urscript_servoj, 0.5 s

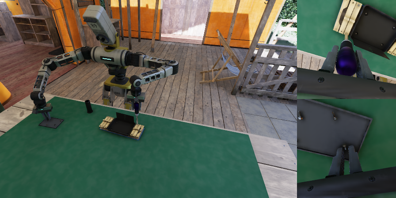R joints 76 50 -103 71 -91 65 -11, 498 -357 18, 0 0 -100, 56 -83 0, 11. L joints 104 78 -107 121 -89 86 51, 356 332 187, 0 0 -100, 15 -99 0, 35. Torso joints 408. Base. Camera 1111 638 852, -78 -23 -59, -30 95 2
servoj([1.3269, 0.8774, -1.7901, 1.2447, -1.5950, 1.1393, -0.2006]) # right
rq_move(229) # right
servoj([1.8099, 1.3587, -1.8589, 2.1060, -1.5614, 1.5011, 0.8928]) # left
rq_move(175) # left
set_torso([0.408])
set_base([0.000, 0.000, 0.0000])

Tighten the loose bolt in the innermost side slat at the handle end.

servoj([1.3249, 0.8774, -1.7906, 1.2454, -1.5959, 1.1366, -0.1994]) # right
servoj([1.8216, 1.3588, -1.8474, 2.1057, -1.5480, 1.5202, 0.8911]) # left
rq_move(255) # left
